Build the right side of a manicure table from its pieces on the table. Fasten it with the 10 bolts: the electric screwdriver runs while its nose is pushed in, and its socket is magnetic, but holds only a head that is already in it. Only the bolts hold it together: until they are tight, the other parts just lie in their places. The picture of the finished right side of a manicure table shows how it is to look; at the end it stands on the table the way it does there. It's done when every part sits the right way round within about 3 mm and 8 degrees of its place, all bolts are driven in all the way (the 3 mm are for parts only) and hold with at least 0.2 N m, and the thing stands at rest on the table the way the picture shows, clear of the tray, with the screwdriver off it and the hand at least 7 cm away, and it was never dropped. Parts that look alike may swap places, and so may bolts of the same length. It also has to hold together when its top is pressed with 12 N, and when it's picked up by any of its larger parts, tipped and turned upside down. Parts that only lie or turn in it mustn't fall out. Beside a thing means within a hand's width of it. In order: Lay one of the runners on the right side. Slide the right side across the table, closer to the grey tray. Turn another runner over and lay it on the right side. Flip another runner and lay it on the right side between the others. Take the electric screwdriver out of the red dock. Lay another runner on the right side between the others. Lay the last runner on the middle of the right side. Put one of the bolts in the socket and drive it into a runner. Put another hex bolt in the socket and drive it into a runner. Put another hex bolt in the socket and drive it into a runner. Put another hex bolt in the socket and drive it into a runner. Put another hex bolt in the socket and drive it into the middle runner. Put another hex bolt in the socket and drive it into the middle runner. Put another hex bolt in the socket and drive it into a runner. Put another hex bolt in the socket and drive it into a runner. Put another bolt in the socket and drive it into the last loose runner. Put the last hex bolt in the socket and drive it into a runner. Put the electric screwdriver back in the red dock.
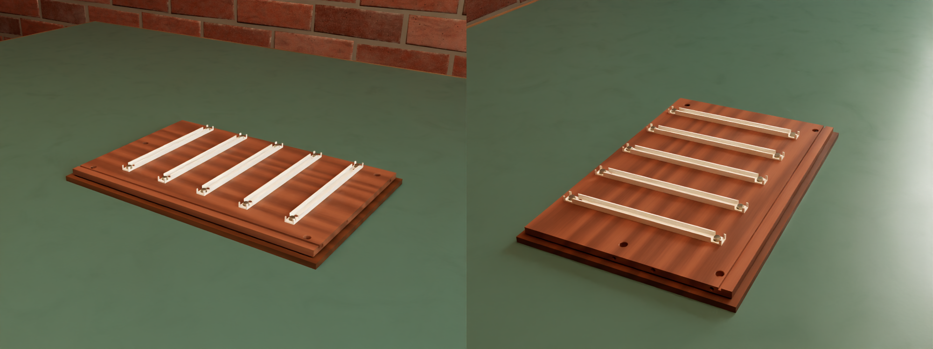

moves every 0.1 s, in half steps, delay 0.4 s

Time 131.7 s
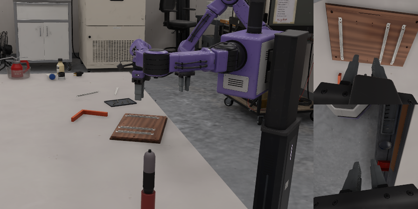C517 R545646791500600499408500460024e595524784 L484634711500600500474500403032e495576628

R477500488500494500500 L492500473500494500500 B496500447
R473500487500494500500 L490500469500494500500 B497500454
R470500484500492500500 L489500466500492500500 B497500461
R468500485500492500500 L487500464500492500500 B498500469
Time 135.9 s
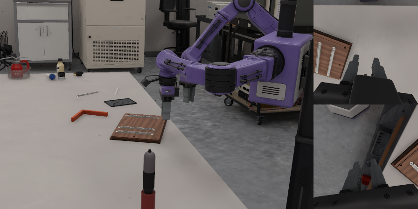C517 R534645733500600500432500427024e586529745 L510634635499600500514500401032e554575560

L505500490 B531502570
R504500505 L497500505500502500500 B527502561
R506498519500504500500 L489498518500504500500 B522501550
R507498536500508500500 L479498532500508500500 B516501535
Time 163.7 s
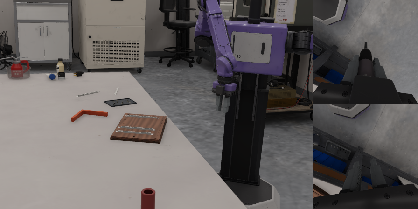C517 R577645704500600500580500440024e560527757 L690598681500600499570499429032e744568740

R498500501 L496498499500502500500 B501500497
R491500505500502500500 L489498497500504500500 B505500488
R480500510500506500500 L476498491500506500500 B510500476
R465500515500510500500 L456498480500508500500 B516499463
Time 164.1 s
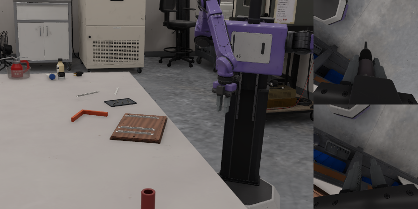C517 R577645704500600500580500440024e560527757 L690598681500600499571499430032e744568740

R454502521500512500500 L440498475500512500500 B521499451
R450502526499512498500 L432498475499514498500 B526498440
R453502531500512500500 L433498481499514498500 B529498430
R458500532500512500500 L437498486500512500500 B533497422
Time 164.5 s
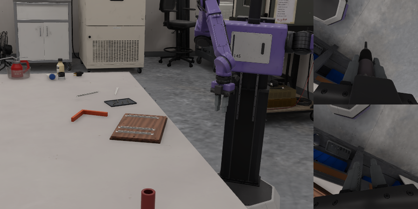C517 R571645704499600500577501436024e555527757 L683598676500600499567499426032e737567729

R464500532500512500500 L443498491500512500500 B536496416
R471500528500510500500 L450498495500510500500 B539496411
R478500524500508500500 L460498498498508501500 B540495411
R486500517 L474496504 B541495410
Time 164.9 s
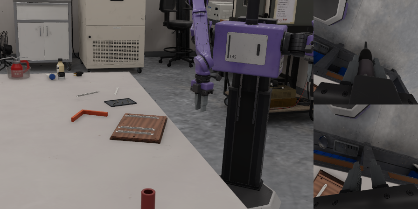C517 R545645709499600500560500420024e541524762 L648598656501600499549499413032e711564695

R495500512 L487496506 B541495412
L499496504 B541495416
R503498497 L507496502 B539495419
R503500491500498500500 L514496498500498500500 B537495425
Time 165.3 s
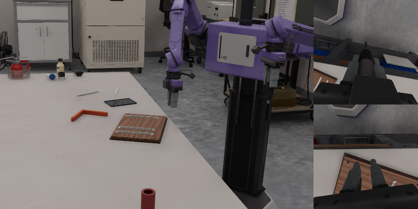C517 R513645722499600500534500406024e524523772 L596599641500600499521499402032e668563661

R505500484500496500500 L522496495500496500500 B534496433
R508498479500494500500 L533496492500492500500 B530496442
R512498471500492500500 L541496485500490500500 B526497450
R512496465500490500500 L545496482500490500500 B522497459
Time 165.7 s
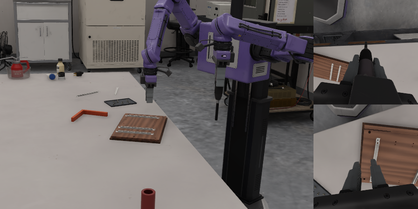C517 R489645737499600500510500401024e512523782 L549598638500600499496499400032e625563640

R511498461500490500500 L548496479500490500500 B517498469
R508498460500488500500 L549498476500490500500 B511498478
R510498457500488500500 L553498475500490500500 B506498488
R512498457500488500500 L553496475500490500500
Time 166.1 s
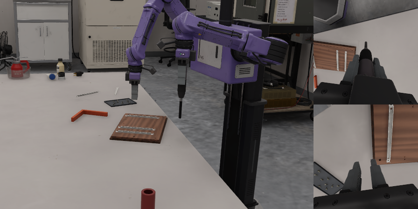C517 R474645747500600500496500400024e505524788 L520598641500600499483499401032e600564632

R511498461498490501500 L548496479500490500500
R508500470 L533496485500492500500
R503500484500496500500 L518498492
R500500494500498500500
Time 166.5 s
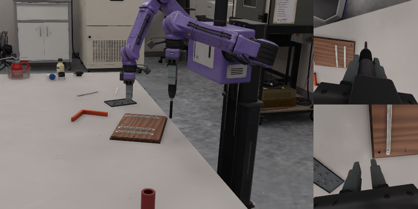C517 R470645744500600500498500400024e503526787 L517598639500600499484499401032e599566630

R499500496 L504498499
hold
R501498497 L506498498500498500500
hold
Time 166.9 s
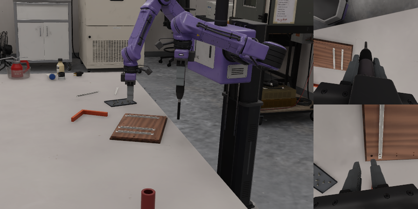C517 R471645740500600500502500400024e503527785 L523598636500600499488499401032e603567630

hold
R500500500
hold
B500500500
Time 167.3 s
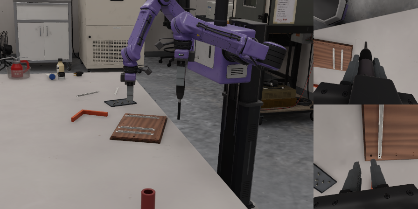C517 R471645739500600500502500400024e503527785 L523598636500600499488499401032e603567630

hold
hold
hold
hold
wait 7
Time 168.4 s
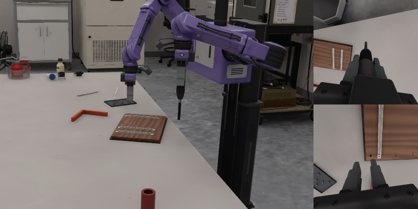C517 R471645739500600500502500400024e503527785 L523598636500600499488499401032e603567630

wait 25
R498500507500498500500
R492500515500496500500
R482500535500492500500
R468500558500486500500
R452502582500482500505
R439506599500478500500
R432508611500474500500
R429510616500472500500
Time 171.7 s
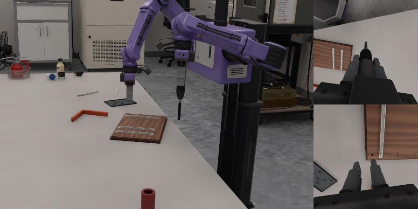C517 R469645742500600500505500400024e501527788 L523598636500600499488499401032e603567630

R431510620500472500500e465516595
R432510618500472500500
R431510616500472500500
R429510614503472501500
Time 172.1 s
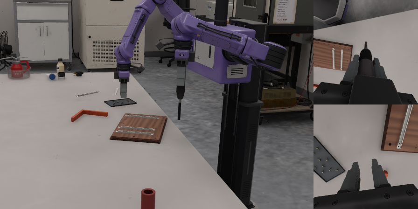C517 R459646759500600500518500402029e495527801 L523598636500600499488499401032e603567630

R429508614503472501500
R429506616501472502500e484536589
R430506618500472500500
R431506620500472500500
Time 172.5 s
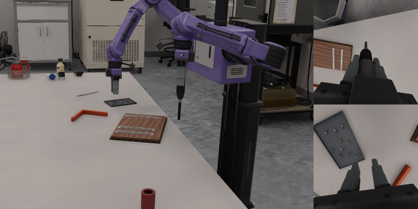C517 R447648778500600499534499406029e490532817 L523598636500600499488499401032e603567630

R429508621500472500505
R428508619501472502500
R429512616501474502500e493558559
R432514611503474501500
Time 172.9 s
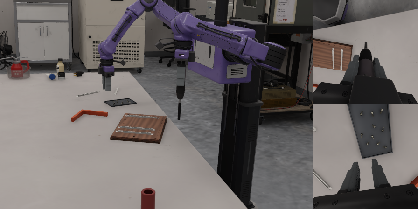C517 R435649798500600499549499413029e487538831 L523598636500600499488499401032e603567630

R439518601503478501500
R448520588501482502500
R461524569501488502503
R473524548
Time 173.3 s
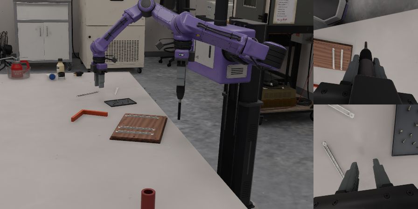C517 R423651817500600499563499422034e486548842 L523598636500600499488499401032e603568630

R483520526501498502495
R490512514
hold
R498502501500500500500
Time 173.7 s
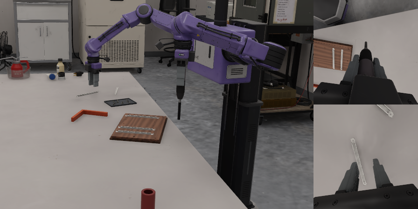C517 R414655832500600500571500429037e484556845 L523598636500600499488499401032e603568630

hold
hold
hold
hold
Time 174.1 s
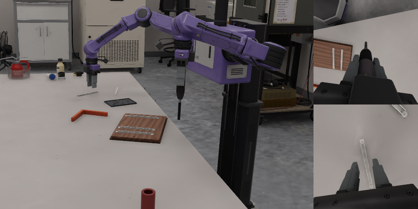C517 R412657834500600500571500429032e483558845 L523598636500600499488499401032e603568630

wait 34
R500500500500500500503
R500504500
R500510500500500500491
R498522501
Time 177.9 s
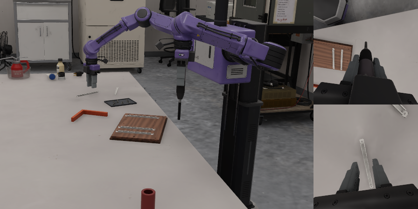C517 R412657834500600500571500429032e483558844 L523598636500600499488499401032e603568630

R497534499500500500490
R497542499
R497542499
R498532501
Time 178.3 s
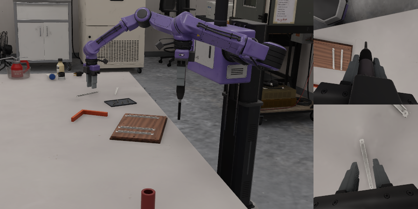C517 R412658834500600500571500429026e482559844 L523598636500600499488499401032e603568630

R500522500
hold
R500506500500500500477
hold
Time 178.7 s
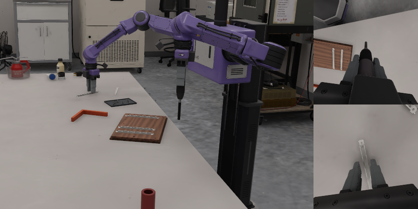C517 R412665834500600500571500429023e481563842 L523598636500600499488499401032e603568630

hold
hold
hold
hold
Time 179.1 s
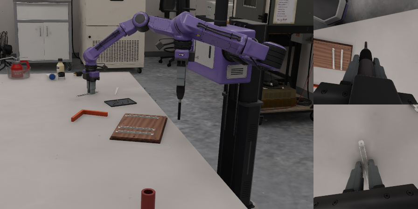C517 R412666834500600500571500429009e480564842 L523598636500600499488499401032e603568630

hold
R501494502
R502484499
R503466497500498500500
R507448489500496500500
R514446472500486500500e516458516
R527458452500474500500
R540474427500462500500
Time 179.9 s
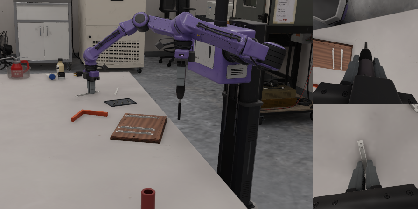C517 R412665834500600500571500429009e481563842 L523598636500600499488499401032e603568630

R552488406500450500500
R562492390500442500500
R567494385499438498500
R569494384499438498500e503474476
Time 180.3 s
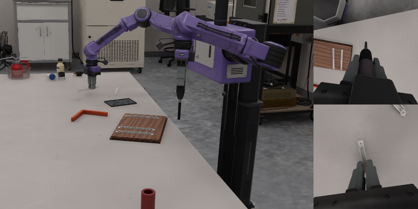C517 R415657829500600500577500437009e483555844 L523598636500600499488499401032e603567630

R567494385499438498500
R568496382498438501500
R569496380498436501500
R571498379499436498500e492490454
